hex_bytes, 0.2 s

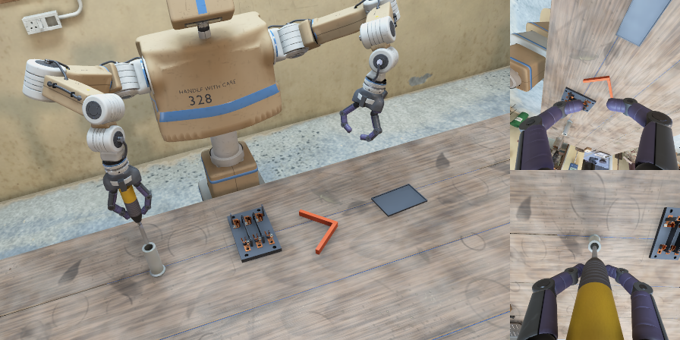R -416 782 881, 1 100 -2, 96 -1 29, 26, tips 0 -22 146, 0 20 146. L 205 757 1101, -33 94 -10, 70 17 -69, 31, tips 0 24 130, 0 -24 131. Base. Camera 1025, -7 61 79, 99 12 0

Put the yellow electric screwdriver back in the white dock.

80080581C800800800E9C800800800800800800800800800800800800BFE800800800800800800800800800
